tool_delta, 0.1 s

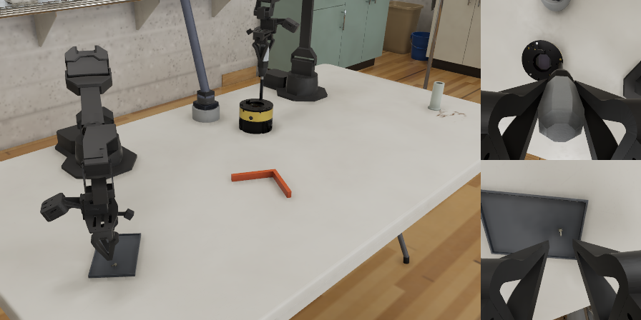R -266 660 872, 0 100 0, 23 0 -97, 30. L 85 473 1700, -1 100 -3, 33 3 95, 33. Camera 703, 1 45 89, 100 -2 0

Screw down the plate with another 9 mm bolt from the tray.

R500500500500500500500 L500500500500500500496
